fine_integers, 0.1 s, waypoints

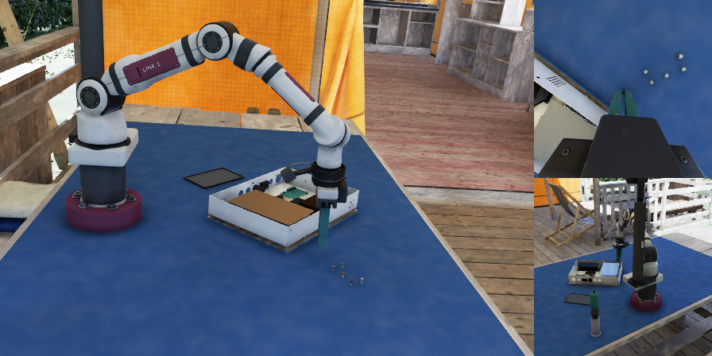R 488 -153 41, 5 8 -100, -9 -99 -8, 6. Camera 283 -1167 557, 7 93 -35, 100 -5 8
48835,-15291,4101,-30599,1362,-650,610

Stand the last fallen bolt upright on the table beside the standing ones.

49109,-16862,4461,-27830,6773,137,383
